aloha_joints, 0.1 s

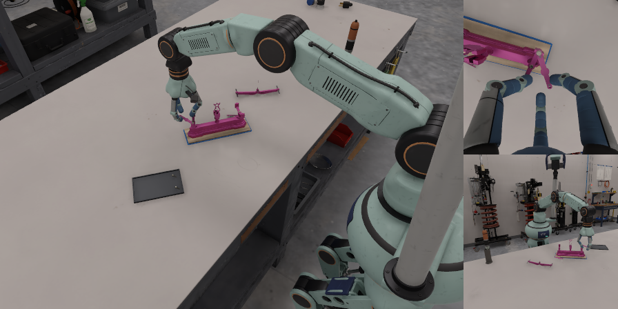R joints -3 59 45 0 66 -38, 663 32 86, 0 1 -100, 76 65 0, 32, tips 0 -24 147, 21 12 146, -20 12 146. Torso joints 253. Base. Camera -14 649 836, 42 -54 -73, -79 -61 -1
[-0.044, 1.034, 0.791, 0.000, 1.157, -0.662, 0.23, 0.000, -0.024, 0.147, 0.021, 0.012, 0.146, -0.020, 0.012, 0.146, 0.253, 0.000, 0.000, 0.000]

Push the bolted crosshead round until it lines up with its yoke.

[-0.042, 1.033, 0.792, -0.001, 1.158, -0.664, 0.12, 0.000, -0.024, 0.147, 0.016, 0.008, 0.144, -0.021, 0.012, 0.146, 0.253, 0.000, 0.000, 0.000]
